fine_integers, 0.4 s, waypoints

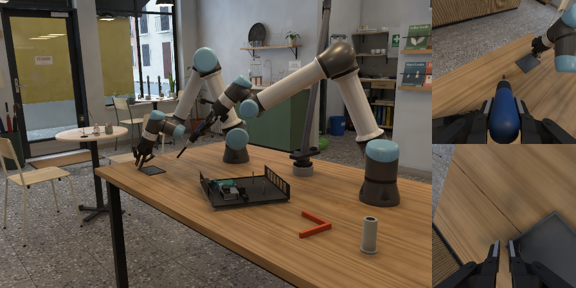R 537 -658 38, 28 -32 -90, -60 67 -43, 13. L 410 -250 258, 45 -52 -72, -64 -75 14, 32. Camera 1423 1109 567, -61 -76 -22, -78 63 -3
53676,-65763,3793,-10421,27301,-6113,1281,41006,-25034,25822,24728,-8347,8985,3235

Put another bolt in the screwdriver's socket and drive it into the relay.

53139,-65166,3679,-10421,27298,-6119,1280,40980,-25012,25909,24695,-8338,9024,0
